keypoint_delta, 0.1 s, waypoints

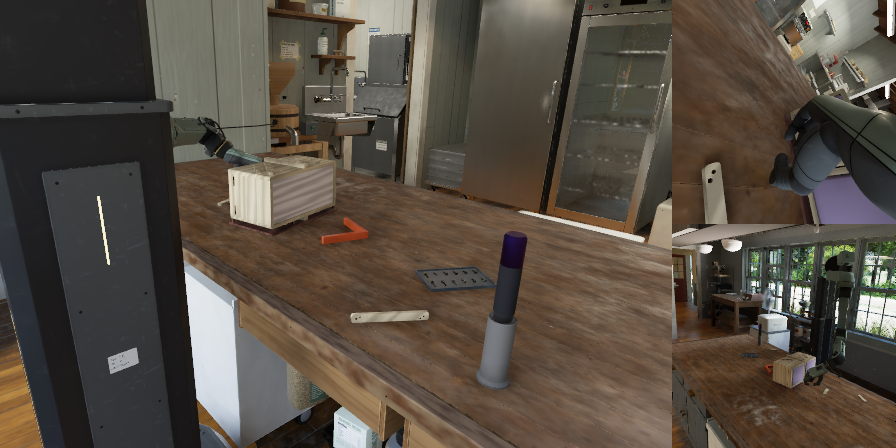R -255 391 1436, 24 94 -26, 92 -14 36, 15, tips 22 32 128, 23 80 130, 8 52 90, -13 48 80. Base. Camera 425, 1 32 95, 100 -2 0

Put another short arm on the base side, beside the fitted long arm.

R486494487477509527473512513t500500500i500500500m500500499r500500500 B500500500
